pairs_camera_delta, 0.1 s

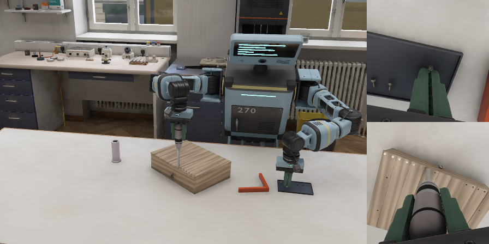R -20 61 1630, -1 93 37, -97 -10 23, 33. L 451 268 1677, -1 90 43, -98 -9 17, 2. Base. Camera 1643, 1 -93 -37

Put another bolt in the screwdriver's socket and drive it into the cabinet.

R: position x=+0 y=+3 z=+1 rotation rx=+0.1 ry=+0.1 rz=-0.1 grip=-33 | L: position x=-14 y=-18 z=-4 rotation rx=+0.2 ry=+4.7 rz=+7.3 grip=-2
